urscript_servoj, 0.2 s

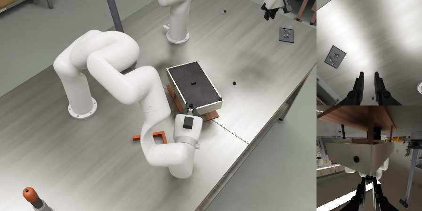R joints 14 48 -18 98 72 119 -152, 475 -105 142, -51 86 3, -86 -51 0, 14. L joints 18 -7 -48 127 -6 58 -55, 430 560 199, 0 0 -100, -46 -89 0, 23. Camera 857 -725 1065, -41 46 -79, 74 67 0
servoj([0.2371, 0.8387, -0.3218, 1.7037, 1.2589, 2.0728, -2.6560]) # right
rq_move(214) # right
servoj([0.3111, -0.1257, -0.8440, 2.2200, -0.1091, 1.0047, -0.9535]) # left
rq_move(190) # left

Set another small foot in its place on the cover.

servoj([0.2364, 0.8418, -0.3220, 1.7016, 1.2581, 2.0717, -2.6567]) # right
rq_move(231) # right
